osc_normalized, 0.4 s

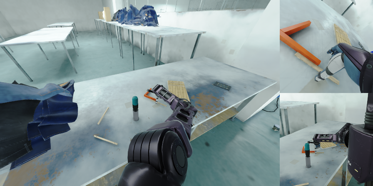R 129 -730 19, 2 0 -100, -25 -97 0, 55, tips 13 -7 104, 13 85 105, 5 37 62, -9 34 55, -18 33 50. Base. Head -70 39. Camera 77 -85 605, 26 -73 -63, -94 -33 0

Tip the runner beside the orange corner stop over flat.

[0.081, -0.040, -0.043, -0.001, 0.013, 0.002, -0.38, 0.000, 0.000, 0.000, 0.000, 0.000, 0.000, 0.000, 0.000, 0.000, 0.000, 0.000, 0.000, 0.000, 0.000, 0.000, 0.000, 0.000, 0.000, 0.000, 0.000]
